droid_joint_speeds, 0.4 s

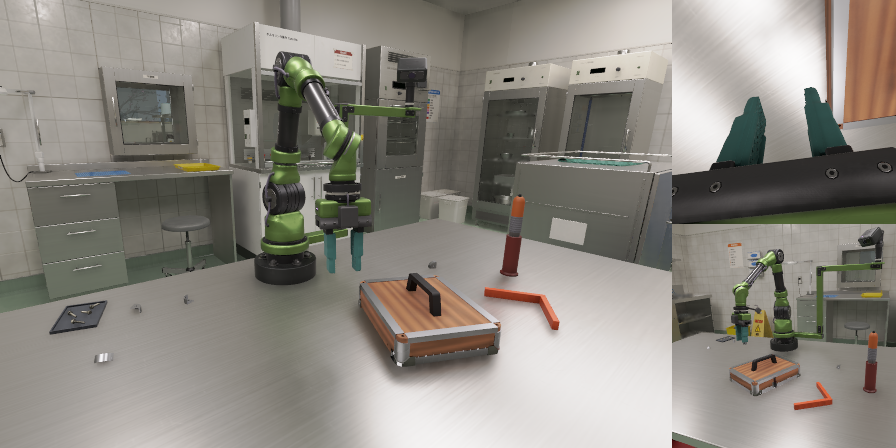R joints -6 6 -18 120 -14 58 -4, 336 -69 145, 8 -2 -100, 42 91 1, 38. Camera 826 -476 386, -76 60 -25, 62 79 1

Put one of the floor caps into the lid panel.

[0.41, -0.10, -0.29, 0.17, 0.13, -0.19, -0.72, 0.59]
